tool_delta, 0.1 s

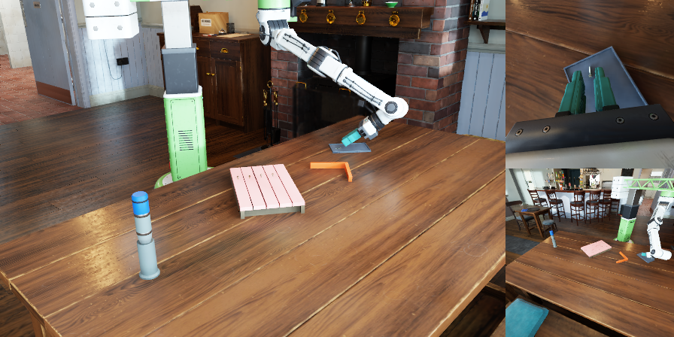R 345 587 1773, -76 61 21, 26 0 96, 18. Base. Camera 625, -1 36 93, 100 3 0

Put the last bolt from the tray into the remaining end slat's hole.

R499500500500500500500 B500500500
